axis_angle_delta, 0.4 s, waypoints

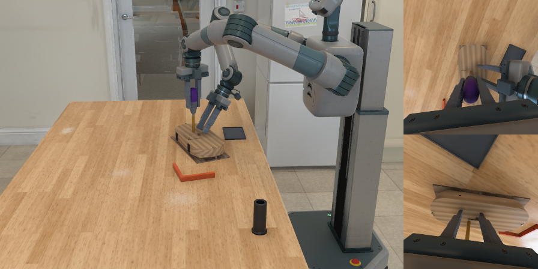R 578 -4 831, 50 19 -84, -35 94 0, 50. L 617 9 945, 0 -1 -100, -87 -49 0, 34. Base. Camera 646 1947 1562, -3 -93 -36, -100 4 -1

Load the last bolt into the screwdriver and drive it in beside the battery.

right position: 0.0 0.0 0.0; rotation: 0.78 0.55 -0.29 0.1; gripper: 5.0
left position: 0.0 0.0 0.1; gripper: 2.4
base: 0.0 0.0 0.0
